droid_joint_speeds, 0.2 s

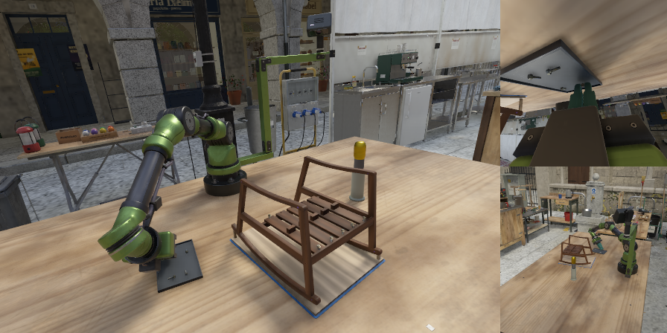R joints 40 66 5 55 -61 130 -58, 313 -292 26, -65 28 -71, -40 -92 0, 6. Camera 871 -317 416, -84 41 -35, 47 88 -9

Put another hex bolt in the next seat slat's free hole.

[-0.05, -0.41, 0.08, 0.41, 0.15, -0.13, 0.22, 1.00]
